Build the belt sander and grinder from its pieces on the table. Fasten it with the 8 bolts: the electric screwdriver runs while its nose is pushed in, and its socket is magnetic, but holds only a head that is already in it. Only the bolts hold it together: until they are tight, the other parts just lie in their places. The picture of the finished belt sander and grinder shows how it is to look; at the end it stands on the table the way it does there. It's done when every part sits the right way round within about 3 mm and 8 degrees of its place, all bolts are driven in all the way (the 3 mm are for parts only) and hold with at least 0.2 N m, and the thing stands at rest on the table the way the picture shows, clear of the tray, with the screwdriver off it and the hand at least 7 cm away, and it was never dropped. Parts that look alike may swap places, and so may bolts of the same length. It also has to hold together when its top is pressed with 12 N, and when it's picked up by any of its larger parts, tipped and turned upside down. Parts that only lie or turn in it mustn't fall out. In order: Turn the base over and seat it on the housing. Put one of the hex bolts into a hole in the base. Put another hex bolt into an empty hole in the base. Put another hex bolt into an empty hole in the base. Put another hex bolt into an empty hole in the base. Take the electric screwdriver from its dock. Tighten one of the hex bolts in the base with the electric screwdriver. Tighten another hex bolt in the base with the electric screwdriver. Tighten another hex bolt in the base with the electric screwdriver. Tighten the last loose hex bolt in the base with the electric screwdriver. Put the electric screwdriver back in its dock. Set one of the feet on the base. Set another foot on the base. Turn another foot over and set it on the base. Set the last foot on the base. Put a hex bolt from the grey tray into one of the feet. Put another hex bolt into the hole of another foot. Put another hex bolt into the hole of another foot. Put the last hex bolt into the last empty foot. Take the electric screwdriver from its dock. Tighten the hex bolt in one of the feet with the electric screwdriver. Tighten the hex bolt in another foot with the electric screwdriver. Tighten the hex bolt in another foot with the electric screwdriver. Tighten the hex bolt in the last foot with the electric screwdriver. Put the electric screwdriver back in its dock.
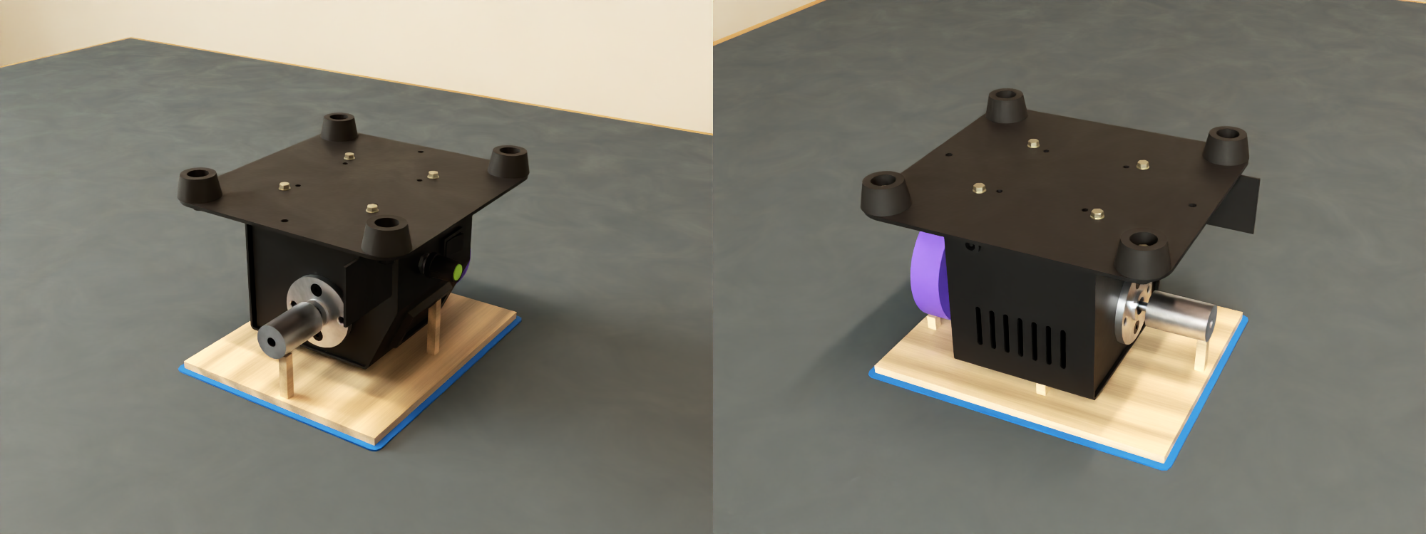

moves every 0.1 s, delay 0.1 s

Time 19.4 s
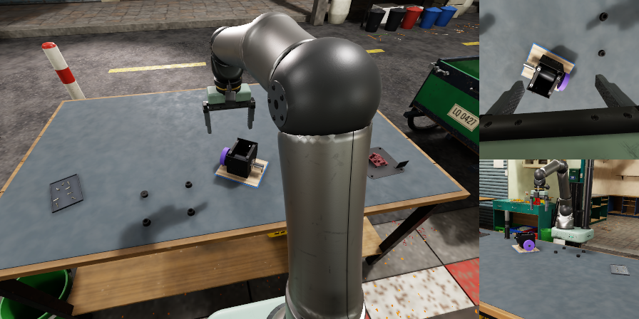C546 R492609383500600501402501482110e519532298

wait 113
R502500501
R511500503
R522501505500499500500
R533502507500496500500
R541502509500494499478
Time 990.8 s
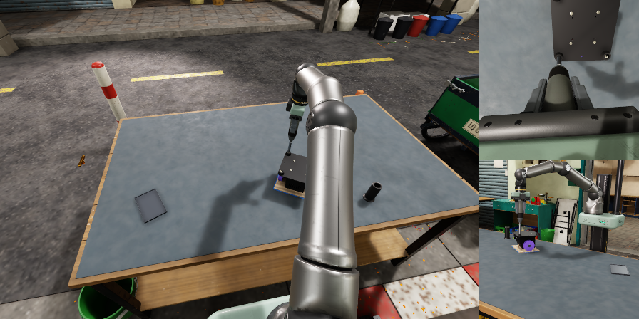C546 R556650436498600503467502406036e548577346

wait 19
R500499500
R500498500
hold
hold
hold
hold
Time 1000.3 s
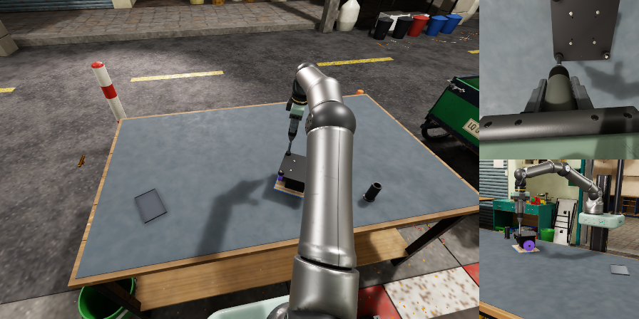C546 R556650436498600502467502406036e548578346

hold
hold
hold
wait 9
R500498499
hold
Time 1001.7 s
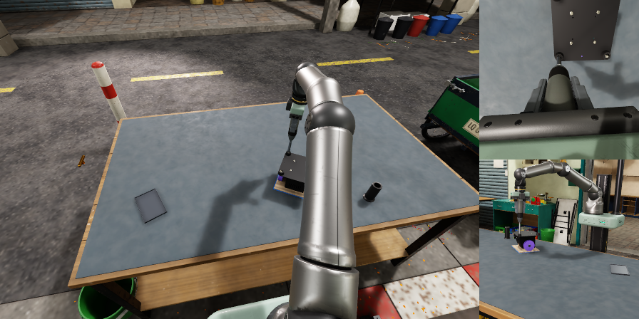C546 R556649436498600502467502406036e548578346

R500498499501500500500
hold
R500498499
hold
hold
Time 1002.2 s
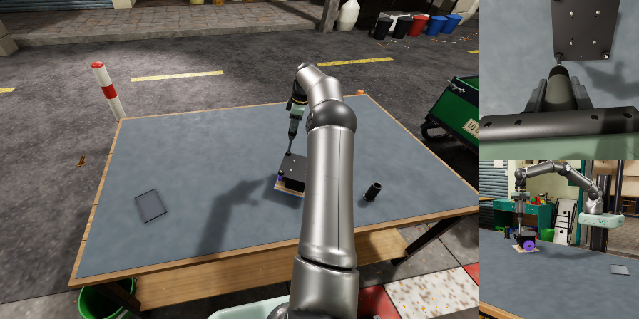C546 R556649436498600503467502406036e548577346

hold
hold
hold
hold
hold
hold
hold
R500498500
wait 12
R500499500
R500500500
hold
R500500499
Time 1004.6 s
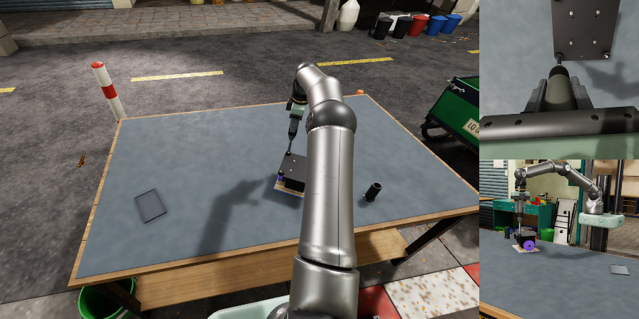C546 R556649436498600503467502406036e548577346

R500500499
R500500500
hold
R500500500
R500501500
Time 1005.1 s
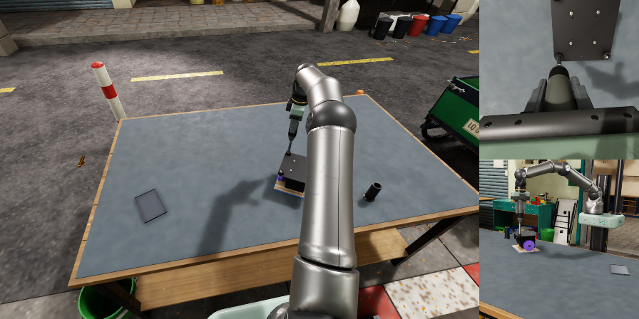C546 R556650436498600503467502406036e548577346

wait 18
R500500500
R500498500
hold
hold
hold
hold
hold
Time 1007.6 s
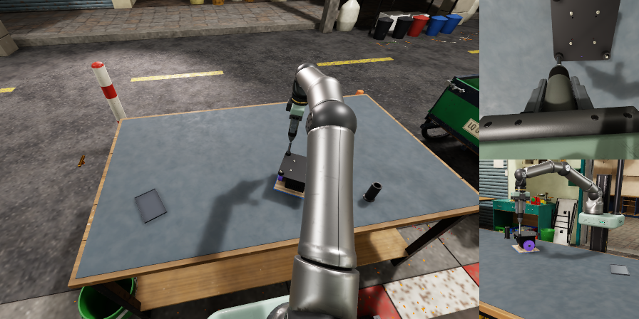C546 R556650436498600503467502406036e548577346

hold
hold
hold
R500498499
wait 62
R500499501
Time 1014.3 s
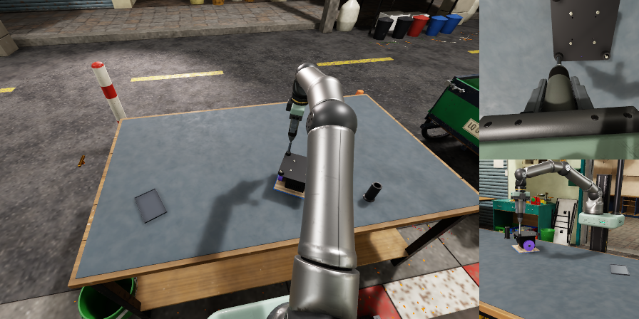C546 R556650436498600503467502406036e548576346

hold
hold
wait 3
R500498500
hold
hold
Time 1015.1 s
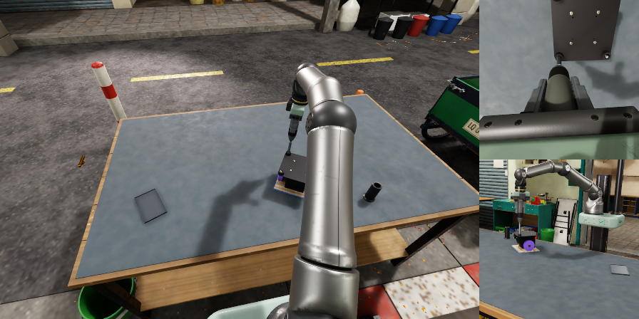C546 R556649436498600503467502406036e548577346

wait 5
R500498499
hold
R500498500
hold
hold
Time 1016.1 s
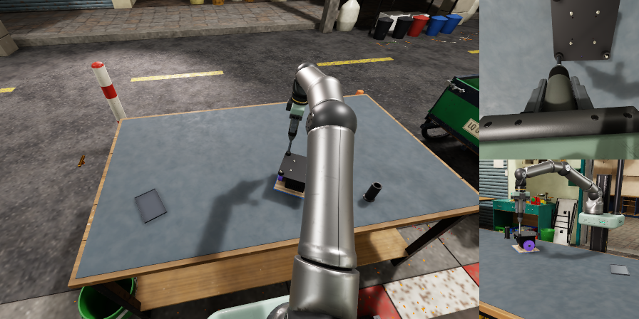C546 R556649436498600503467502406036e548577346

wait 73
R500498499
R501498498501500501500
hold
R501498499
hold
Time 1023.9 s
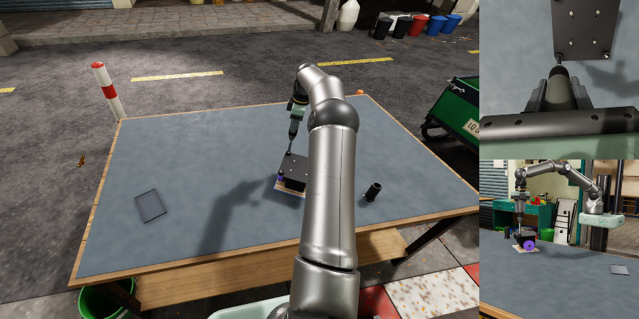C546 R556649436497600504467503406036e548575345

hold
hold
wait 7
R500498500
hold
hold
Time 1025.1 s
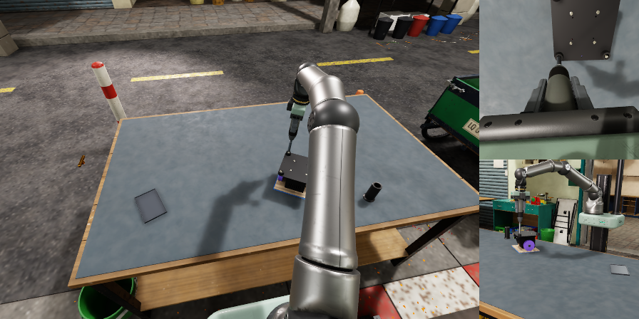C546 R556649436497600504467503406036e549575345

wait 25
R500500499
R500501499
R500500500
hold
R500500500
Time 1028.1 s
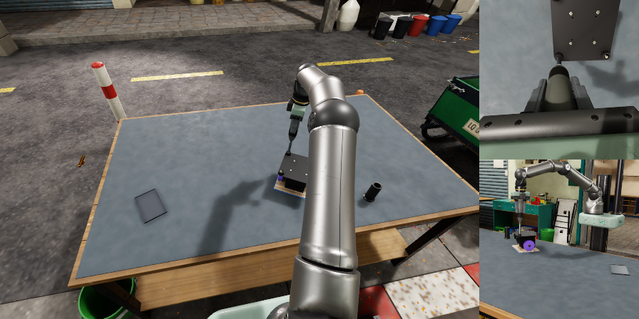C546 R556650435497600504467503406036e549575345

hold
R500500500
R500500500
hold
hold
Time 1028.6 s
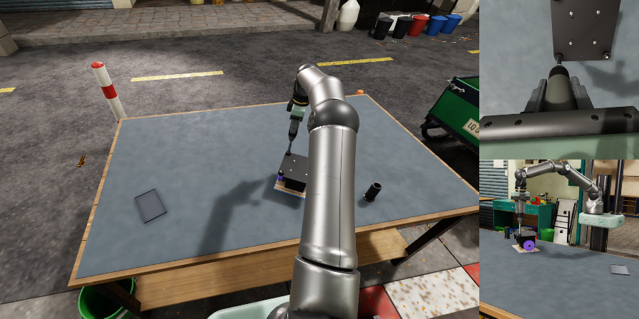C546 R556650435497600504467503406036e549576345

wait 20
R500499500
R500497500
hold
R500497500
hold
hold
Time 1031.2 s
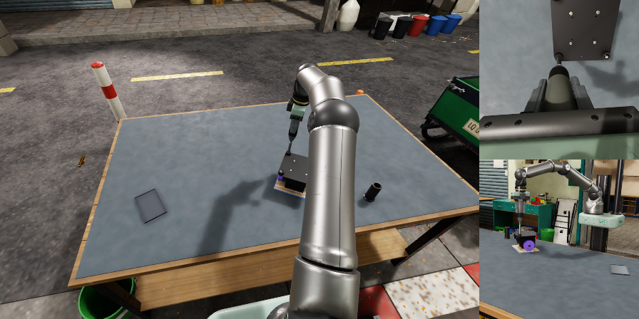C546 R556649435497600504467503406036e549576345

hold
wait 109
R500499499
hold
R500500500
hold
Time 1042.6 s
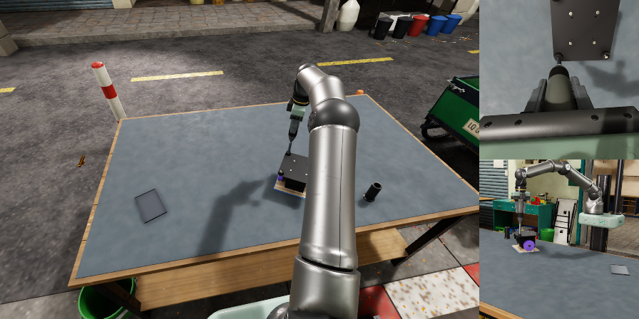C546 R556650435497600504467503406036e549575345

R500500500
hold
hold
hold
hold
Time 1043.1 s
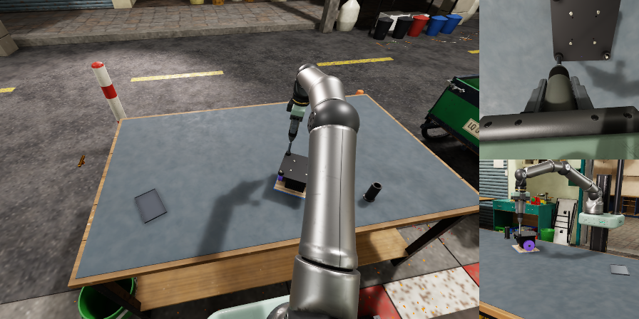C546 R556650435497600504467503406036e549575345

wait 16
R500501500
R500503500
R500505500
R500505500
R500504500
R500504500
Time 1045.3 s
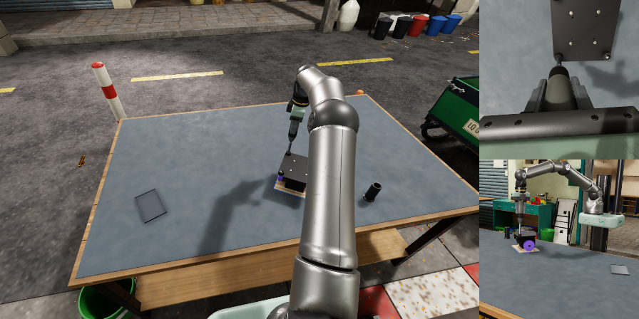C546 R556651436497600505467503406035e549576345

R500504499
R500505499
hold
hold
R500505499
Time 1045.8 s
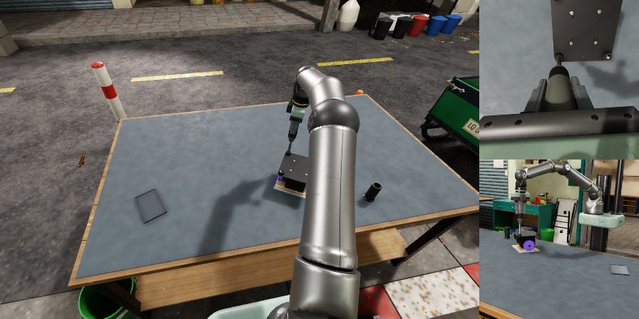C546 R556651436497600505467503406035e549576345

hold
R500505500
hold
hold
R500504499
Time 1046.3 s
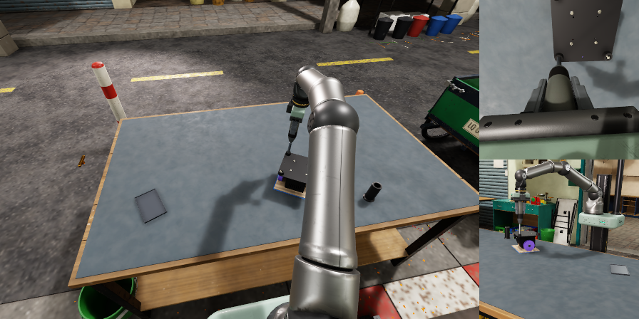C546 R556651436497600505467503406035e549576346

hold
hold
hold
R500505499
hold
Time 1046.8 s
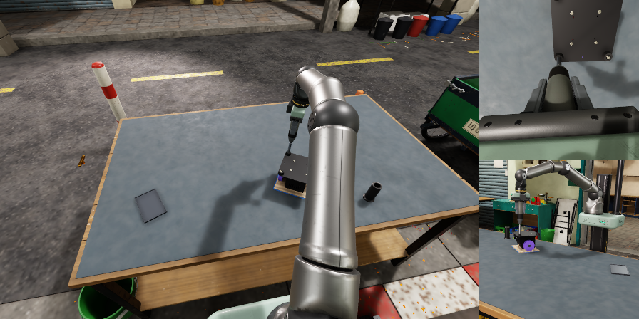C546 R556652436497600505467503406035e549576345

R500505499
hold
R500506499
hold
hold
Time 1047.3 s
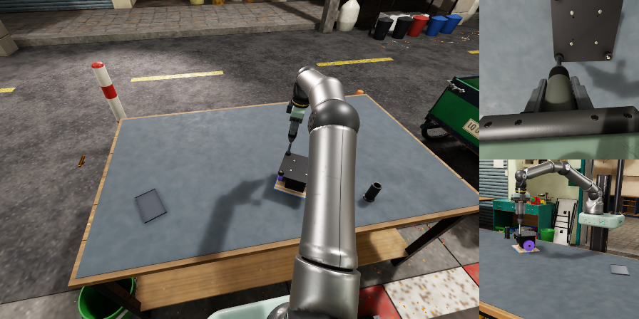C546 R556652436497600505467504406035e549576345

R500506500
hold
R500506499
R500506499
hold
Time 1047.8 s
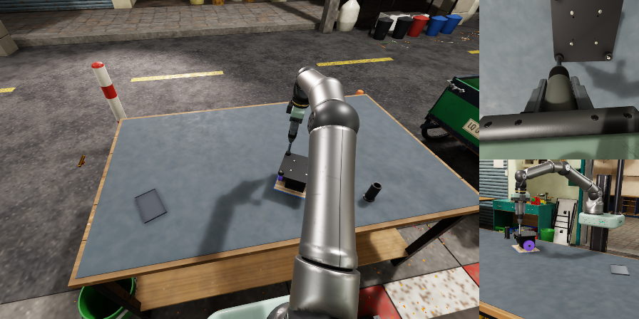C546 R556652436497600505467504406035e549576346

hold
hold
R500506499
hold
R500507499
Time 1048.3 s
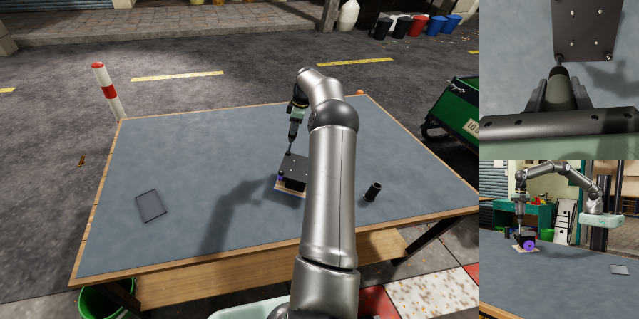C546 R556652436497600505467504406035e549576346

hold
hold
R500506500
hold
R500506499
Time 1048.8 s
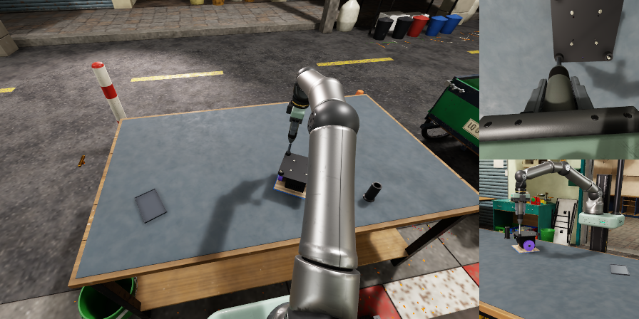C546 R556652436497600505467503406035e549576346

hold
R500506499
hold
R500507499
hold
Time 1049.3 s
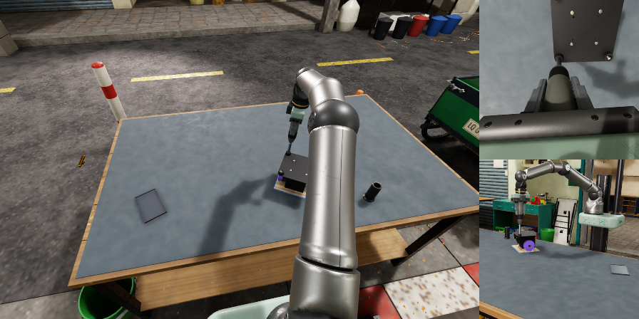C546 R556653436497600505467504406035e549576346

hold
hold
hold
hold
hold
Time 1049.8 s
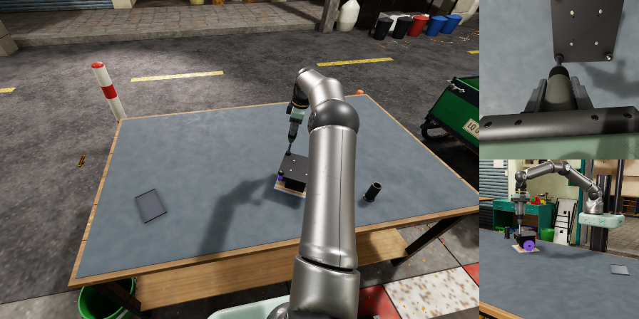C546 R556653436497600505467504406035e549576346

hold
hold
hold
hold
hold
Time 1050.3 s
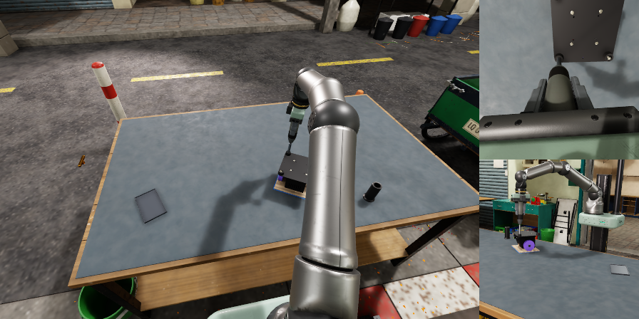C546 R556653436497600505467504406035e549576346

R500507499
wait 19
R500505499
R501498499
R501490499
R500485497
R496480492
R487487480
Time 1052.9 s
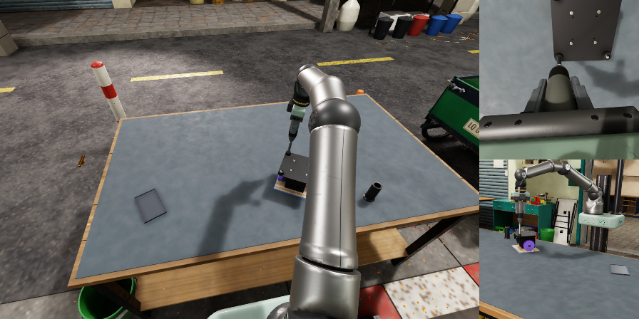C546 R556648434497600504467503406035e548573343

R480495469499500500500
R478498462
R479500462499500500500
R480500464498500500500
R483500468
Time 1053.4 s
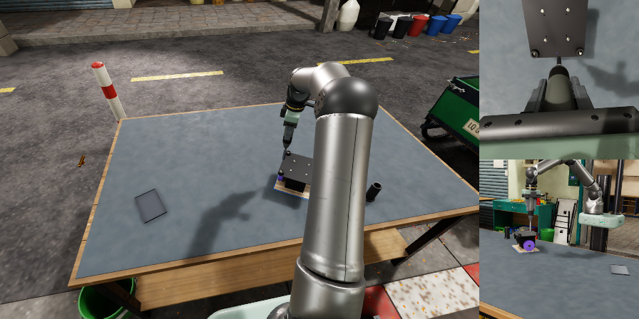C546 R545647417497600503467502406035e544554330

R490502477499500501500
R495504486
hold
hold
hold
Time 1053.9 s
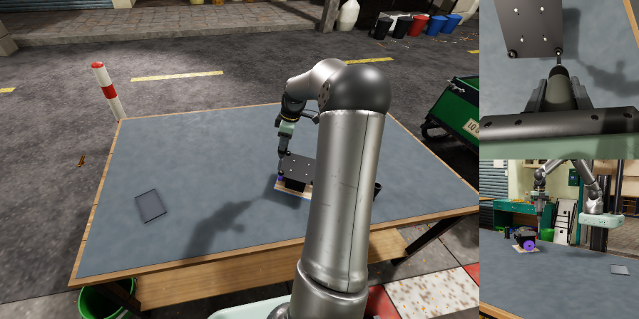C546 R541648408496600502466501406035e543550326

hold
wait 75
R501499499
R502500499
R502500499
R503500499
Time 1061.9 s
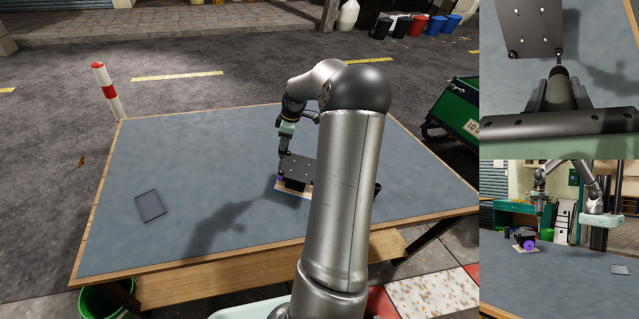C546 R542648407496600502466501406035e543550326

R503500499
R503500498
R503500498
R504500499
R503500499
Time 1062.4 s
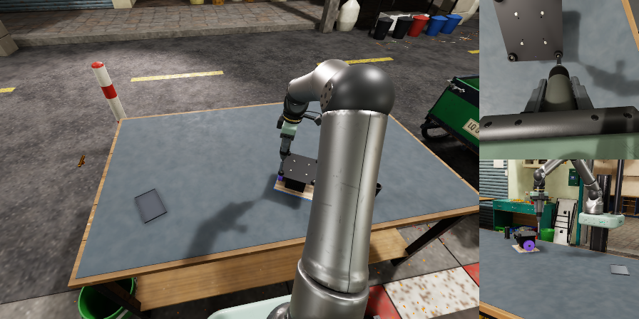C546 R544649407496600502466501406035e544549326

hold
hold
hold
R501499500
hold
hold
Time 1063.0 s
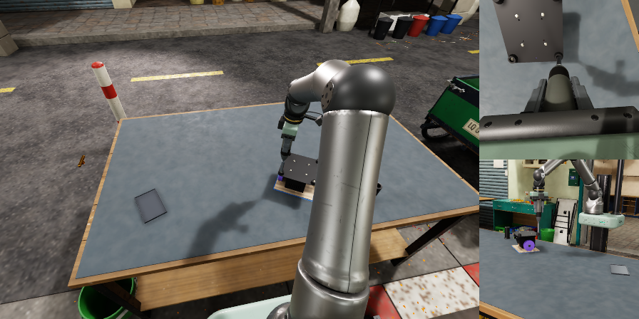C546 R544649407496600502466501406035e544549326

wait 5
R499498501
R498498501500500499500
R498499501499500499500
hold
hold
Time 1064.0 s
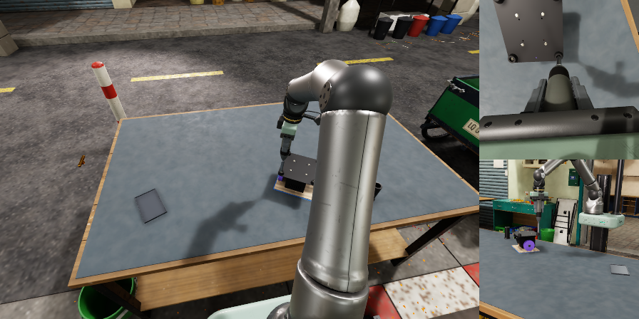C546 R544649407497600501466500406035e544550326

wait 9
R500499500
R500500500
hold
R500500500
R500500500
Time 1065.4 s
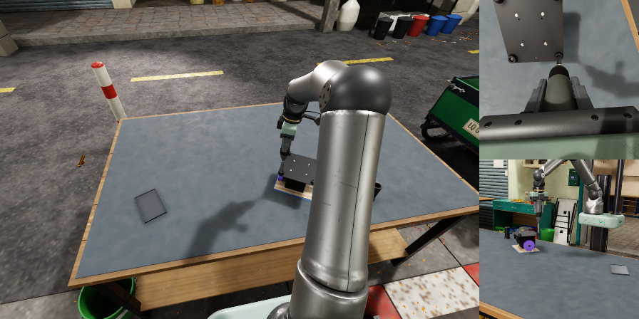C546 R544650407497600501466500406035e544550326

R500500500
hold
R500501500
hold
hold
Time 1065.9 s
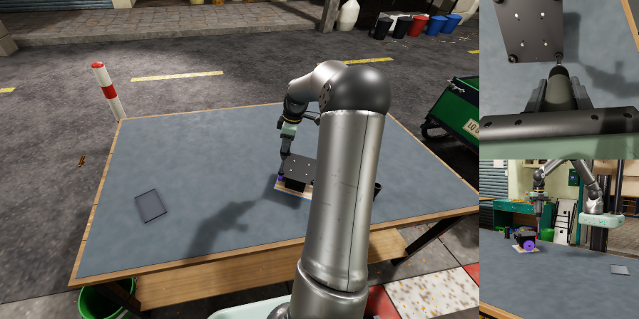C546 R544650407497600501466500406035e544550327

hold
hold
hold
hold
hold
Re504500500
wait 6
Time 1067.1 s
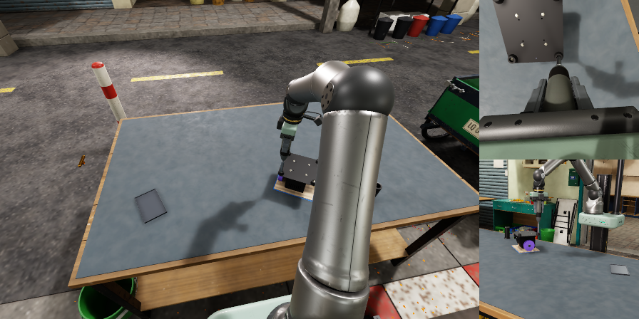C546 R544650407497600501466500406035e545550327

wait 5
R500500500
R500499500
R501499499
hold
hold
hold
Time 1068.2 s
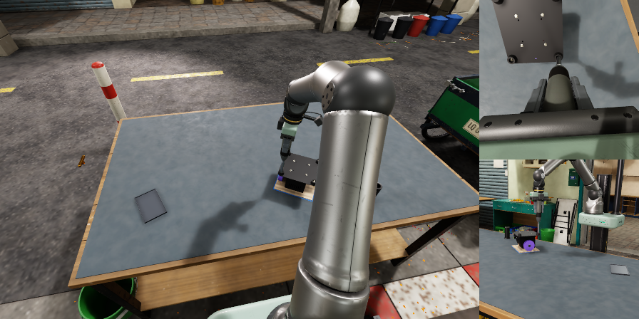C546 R544650407497600501466500406035e545550326

hold
hold
hold
hold
hold
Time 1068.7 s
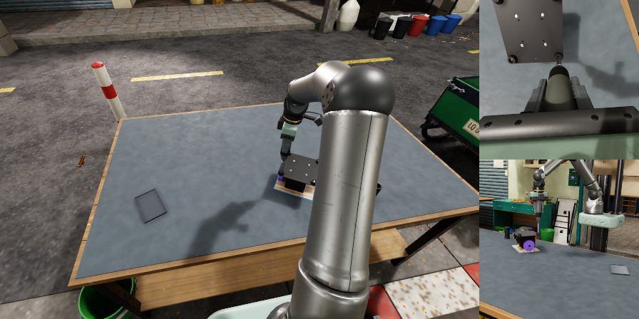C546 R544650407497600501466500406035e545550326

R500499500
hold
R500502500
R500504500
R500506500
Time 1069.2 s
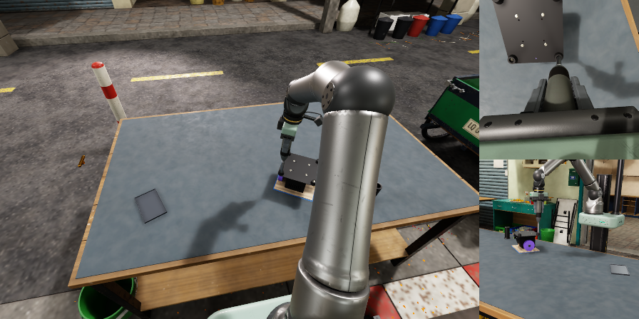C546 R544651407497600501466500406035e545551327

R500505500
R500505500
hold
R500505499
hold
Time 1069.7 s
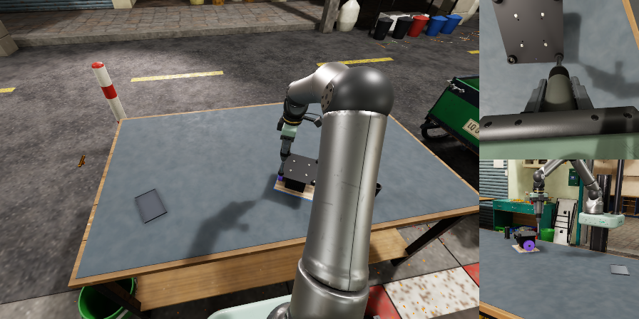C546 R544651407497600501466500406035e545551327

R500505500
R500505500
R500506500
hold
hold
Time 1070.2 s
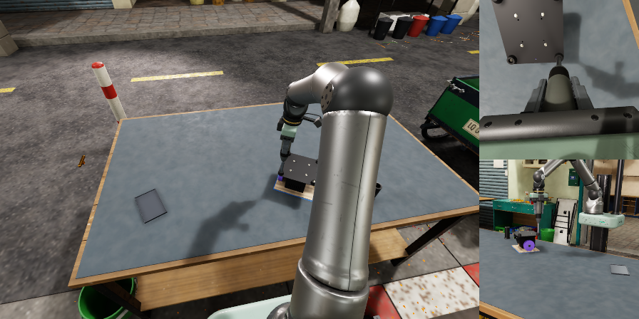C546 R544652407497600501466500406035e545551327

hold
hold
hold
hold
hold
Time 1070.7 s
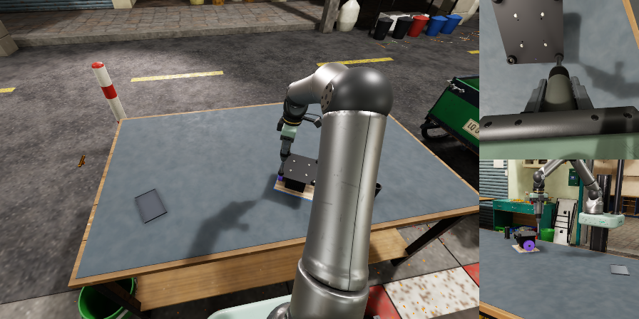C546 R544652407497600501466500406035e545551327

hold
R500506499
hold
hold
R500506500
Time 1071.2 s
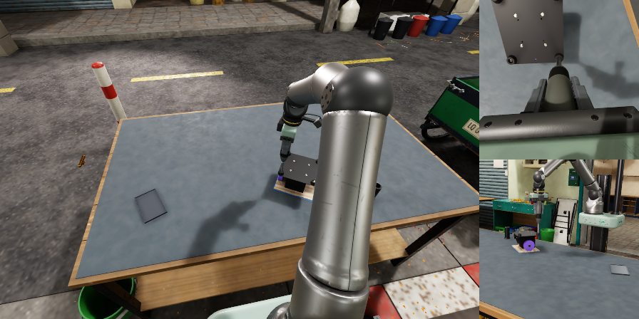C546 R544652407497600501466500406035e545551327

R500507500
hold
hold
hold
hold
